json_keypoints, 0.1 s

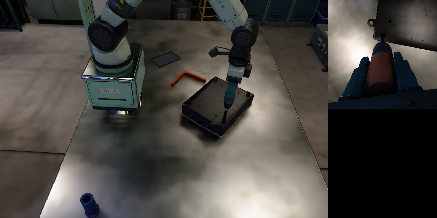R 455 -168 232, 0 -1 -100, 26 96 -1, 37. Camera 266 -872 831, -5 70 -71, 100 7 -1
{"arm": {"points": [456.0, -166.2, 352.4, 447.9, -195.1, 232.8, 462.9, -140.2, 232.1]}}

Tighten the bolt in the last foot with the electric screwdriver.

{"arm": {"points": [455.9, -165.1, 352.4, 452.7, -176.3, 232.6, 458.0, -157.0, 232.3]}}
